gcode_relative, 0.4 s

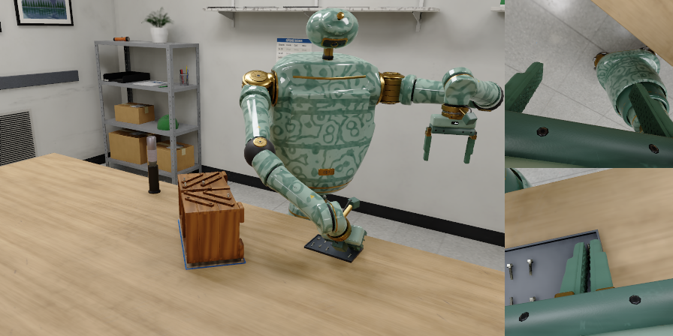R 483 -15 20, -46 58 -68, 71 69 12, 6. L 454 250 273, -1 0 -100, -34 -94 0, 100. Base. Camera 1534 -493 626, -94 15 -32, 16 99 2

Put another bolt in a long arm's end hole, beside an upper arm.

T1 G91 G1 X0.5 Y0.3 Z5.3 A-0.3 B0.1 C-0.1 S0.3
